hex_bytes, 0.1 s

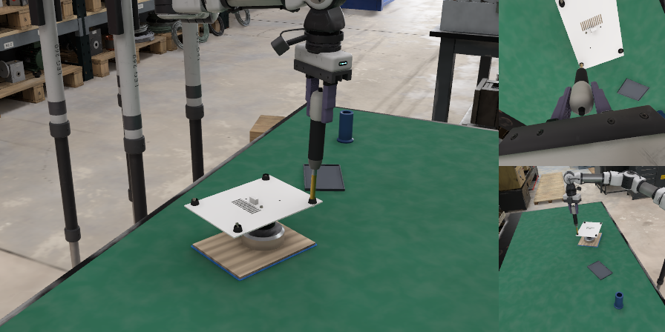R 127 386 1123, -2 100 0, -54 -1 84, 35. Base. Camera 670, 0 40 92, 100 1 0

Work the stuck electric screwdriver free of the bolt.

8027F07FE7EE80B801C6A800800800
